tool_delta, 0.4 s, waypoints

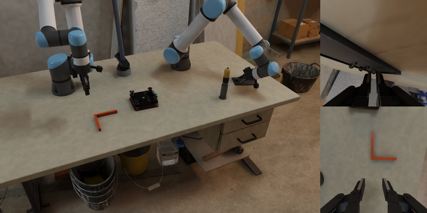R -371 754 1193, 0 100 0, 40 0 -91, 40. L 540 925 1607, -45 62 64, -69 21 -69, 11. Camera 1715, 1 59 81, 100 -1 0

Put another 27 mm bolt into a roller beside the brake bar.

L453522492497512516489
